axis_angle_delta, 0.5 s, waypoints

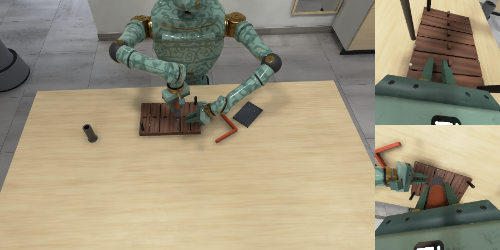R 579 -63 219, 0 0 -100, 50 -87 0, 34. L 519 -14 43, -7 -80 -60, -100 8 0, 20. Base. Camera 1361 -21 1190, -58 0 -82, 2 100 -1

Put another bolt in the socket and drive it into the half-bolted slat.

right position: -3.1 4.4 2.2; rotation: 0.47 -0.79 0.39 0.1; gripper: 0.0
left position: -0.7 6.4 2.4; rotation: 0.85 -0.41 -0.34 7.8; gripper: 1.4
base: 0.0 0.0 0.0
